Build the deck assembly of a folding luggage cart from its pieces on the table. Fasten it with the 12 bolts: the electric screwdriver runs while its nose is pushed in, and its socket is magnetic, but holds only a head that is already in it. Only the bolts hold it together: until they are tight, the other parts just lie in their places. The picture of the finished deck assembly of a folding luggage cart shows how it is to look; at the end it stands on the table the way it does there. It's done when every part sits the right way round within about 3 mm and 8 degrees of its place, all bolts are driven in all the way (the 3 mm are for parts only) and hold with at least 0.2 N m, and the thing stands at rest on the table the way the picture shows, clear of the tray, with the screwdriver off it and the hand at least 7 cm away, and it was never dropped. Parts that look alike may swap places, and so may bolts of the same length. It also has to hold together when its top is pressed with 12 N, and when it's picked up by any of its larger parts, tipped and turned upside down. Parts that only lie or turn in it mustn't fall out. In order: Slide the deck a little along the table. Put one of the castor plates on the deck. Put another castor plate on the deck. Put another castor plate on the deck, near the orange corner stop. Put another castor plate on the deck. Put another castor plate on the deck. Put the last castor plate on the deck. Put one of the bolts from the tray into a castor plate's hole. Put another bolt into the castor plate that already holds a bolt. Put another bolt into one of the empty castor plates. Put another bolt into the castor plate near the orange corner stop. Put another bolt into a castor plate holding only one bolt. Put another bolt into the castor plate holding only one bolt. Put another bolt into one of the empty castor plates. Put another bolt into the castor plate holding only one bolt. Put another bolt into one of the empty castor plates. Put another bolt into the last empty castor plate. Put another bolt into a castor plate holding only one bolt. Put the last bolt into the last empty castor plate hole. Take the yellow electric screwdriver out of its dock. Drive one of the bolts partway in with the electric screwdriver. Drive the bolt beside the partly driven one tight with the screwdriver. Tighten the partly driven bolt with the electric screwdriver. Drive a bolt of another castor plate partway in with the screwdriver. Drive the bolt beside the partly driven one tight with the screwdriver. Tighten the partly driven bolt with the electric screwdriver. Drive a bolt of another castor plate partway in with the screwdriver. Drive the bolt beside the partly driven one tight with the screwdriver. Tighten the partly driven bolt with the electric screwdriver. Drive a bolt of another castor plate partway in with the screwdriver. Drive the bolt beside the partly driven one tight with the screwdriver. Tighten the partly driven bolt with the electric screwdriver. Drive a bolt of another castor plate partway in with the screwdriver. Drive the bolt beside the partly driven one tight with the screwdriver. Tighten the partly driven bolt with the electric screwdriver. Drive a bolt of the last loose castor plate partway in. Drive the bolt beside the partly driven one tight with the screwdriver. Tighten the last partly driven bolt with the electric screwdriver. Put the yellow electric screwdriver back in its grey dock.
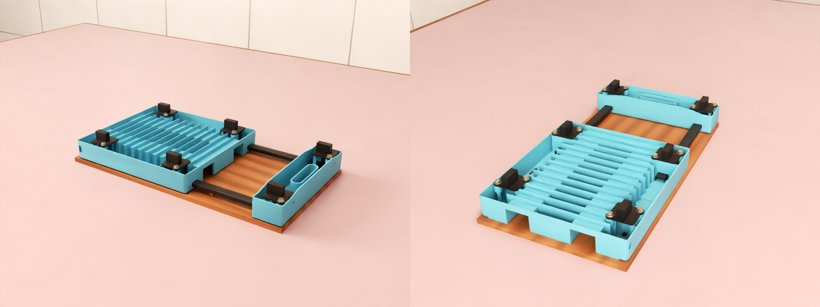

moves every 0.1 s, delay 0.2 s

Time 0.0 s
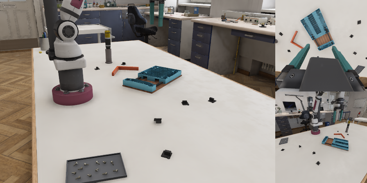C521 R521530545499600500537500407080

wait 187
R500500500500500500494
R496495495500506500500
R490490489500513500484
R482492479500525500500
R475499470500535500495
R472508466500540501500
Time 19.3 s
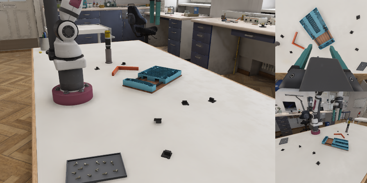C521 R518528542499600500525500403063

R471514466499542501500
R474522469499538501500
R477529474499532501500
R484531482499522501500
R491530490499513501500
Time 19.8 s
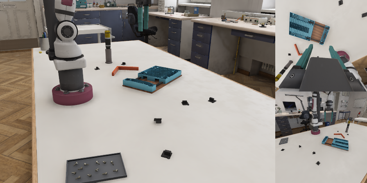C521 R505535526499600501457501410058

R496527496
R498523498500502500500
R499521499
R500520500
R500520500
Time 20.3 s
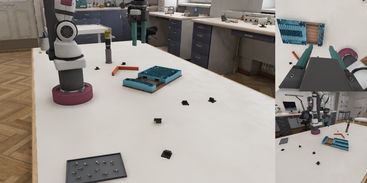C521 R501549522498600501442500419058

R500520500
R500521500
R500520500
R500520500
R500520500
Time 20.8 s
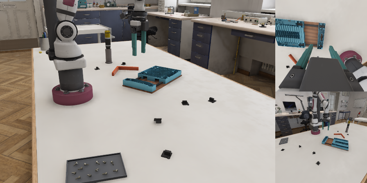C521 R501560522498600501442500419058

R500520500
R500519500
R500520500
R500520501
R500520501
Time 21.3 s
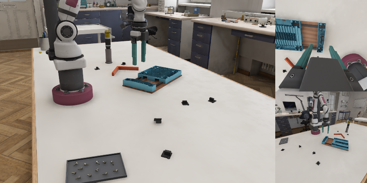C521 R501571522498600501442499419058

R500520500
R500520499
R500520499
R500519500
R500518500
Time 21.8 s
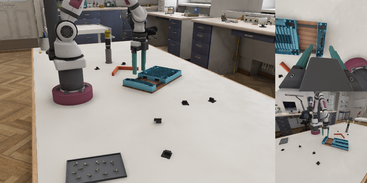C521 R501582522498600501442499419058

R500512500
R500505500
hold
hold
hold
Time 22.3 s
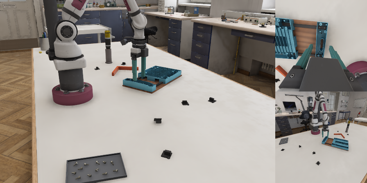C521 R501588522499600501442500419058

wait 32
R499506500
R499514501
R500519502500499500500
R500520501
R500515500
hold
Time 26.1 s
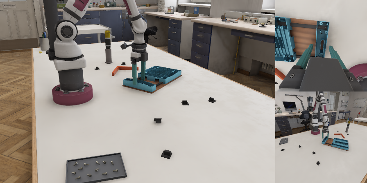C521 R501594522498600500443499418058

hold
hold
R500500501500500500460
R500500501500500500460
R500500500500500500460
R500500500500500500460
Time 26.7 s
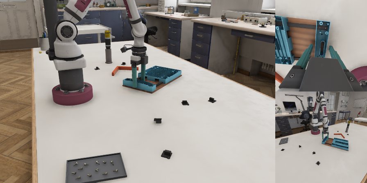C521 R501597522498600501443500418058

R500500500500500500463
hold
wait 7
R498500501500502500500
R493500504500505500500
R489500507500508500500
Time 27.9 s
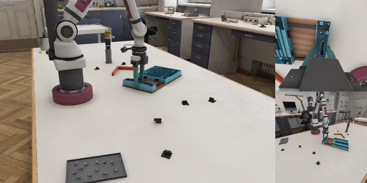C521 R501597522498600500442499418037

R487499509500510500500
R485499509501511500500
R486500508501511500500
R486500508501510500500
R485499509501509500500
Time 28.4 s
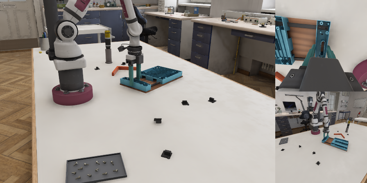C521 R495597526499600500431499427037

R486499509501509501500
R488500508501509500500
R490500506501507500500
R494500504501504501500
hold
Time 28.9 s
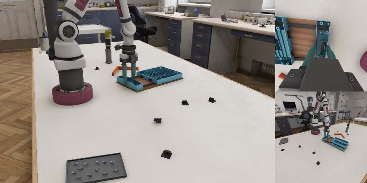C521 R489597530499600500420499441037

hold
hold
hold
hold
R500500500500500500500
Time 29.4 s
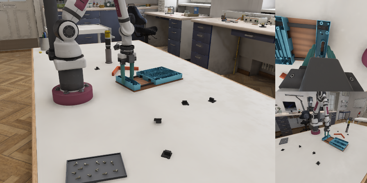C521 R487597531499600501418499443037

hold
hold
hold
hold
hold
hold
R500500500
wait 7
